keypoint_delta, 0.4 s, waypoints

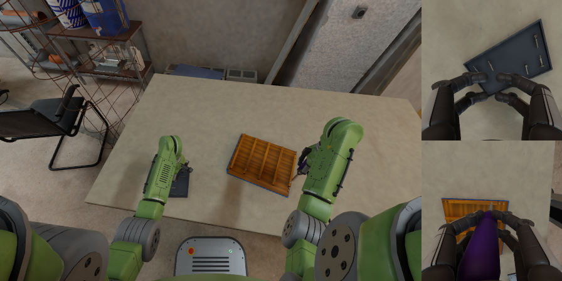R 382 662 303, 0 100 0, -34 0 -94, 11, tips 19 -20 145, 18 7 145, -18 7 145, -18 -20 146. L -161 806 351, -4 100 2, -52 -1 -85, 11, tips 18 13 130, 18 -14 130, -18 -13 130, -18 13 130. Base. Head 0 56. Camera 1594, 0 83 56, 100 0 0

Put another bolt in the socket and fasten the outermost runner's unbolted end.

R500499500496499490503500510t499517492i502474485m502477487r502526489 L501530498501500496504499505t500500500i500500500m500499500r500501500 B500500500
